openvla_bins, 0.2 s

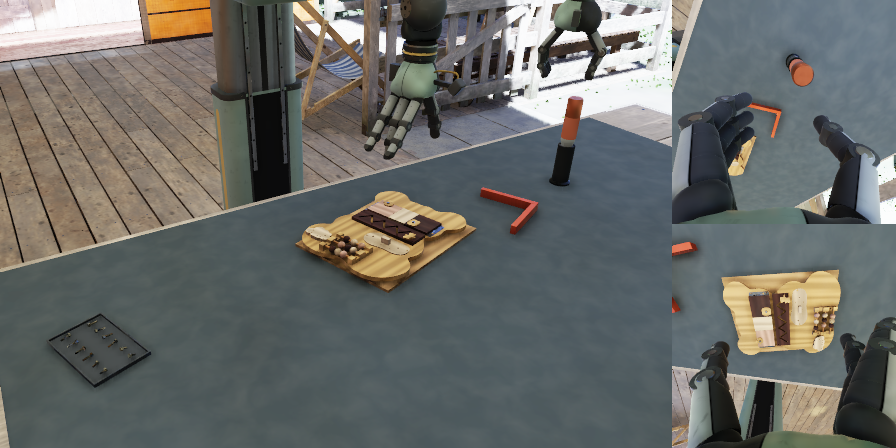R 141 -154 1108, -2 89 47, -66 34 -67, 126, tips 0 -76 145, 23 100 131, 0 74 147, -23 101 131. L 504 -334 1308, 0 87 49, 91 21 -37, 71, tips 0 45 145, 23 -44 147, 0 -44 147, -23 -44 147. Base. Camera 644, 0 -87 -50

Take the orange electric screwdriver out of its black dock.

128 128 128 128 128 128 255 128 128 128 128 128 128 128 128 128 128 128 128 140 129 140 128 70 96 144 128 128 128 128 128 128 128 128 128 128 128 128 128 128 128
